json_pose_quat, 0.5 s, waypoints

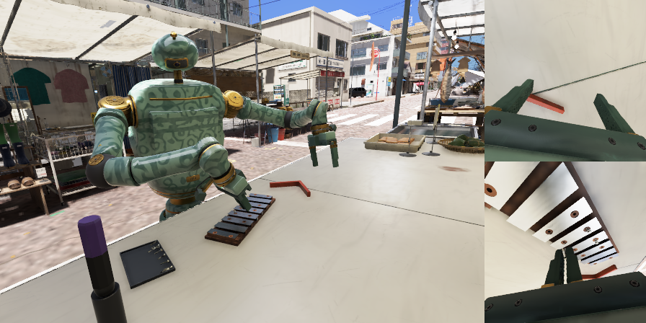R 534 10 57, -5 52 -85, -100 -8 1, 6. L 504 412 103, 21 0 -98, 96 -18 20, 105. Base. Camera 1112 -370 374, -81 53 -25, 56 83 -5
{"right": {"position": [0.534, 0.010, 0.057], "rotation": [0.180, -0.707, 0.653, 0.205], "gripper": 0.006}, "left": {"position": [0.504, 0.412, 0.103], "rotation": [0.067, 0.764, 0.637, 0.080], "gripper": 0.105}, "base": [0.000, 0.000, 0.000]}

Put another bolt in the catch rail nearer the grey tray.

{"right": {"position": [0.533, 0.015, 0.048], "rotation": [0.190, -0.705, 0.650, 0.210], "gripper": 0.000}}
